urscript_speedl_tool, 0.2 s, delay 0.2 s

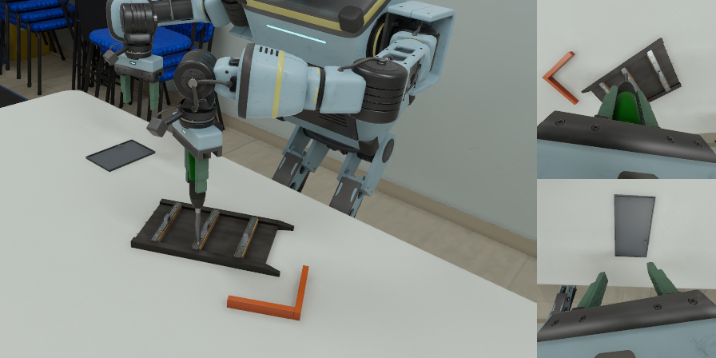R -280 560 1318, 0 100 0, -92 0 39, 70. L -93 535 901, 1 100 0, -53 1 85, 31. Base. Camera 1461, 4 50 87, 100 -8 0

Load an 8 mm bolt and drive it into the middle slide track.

speedl(in_tool([0.000, 0.000, 0.000, 0.00, 0.00, 0.00]), a=5) # right
rq_move(94) # right
speedl(in_tool([0.000, 0.000, 0.003, 0.00, 0.00, 0.00]), a=5) # left
rq_move(255) # left
set_base([0.000, 0.000, 0.00])
